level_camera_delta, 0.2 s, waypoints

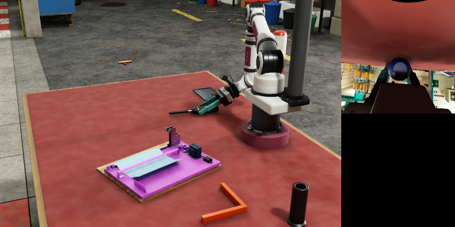R 112 681 1665, -86 46 -20, 22 1 -97, 33. Camera 1456, -1 38 92, 100 2 0

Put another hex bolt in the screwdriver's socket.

R500499500499499500509
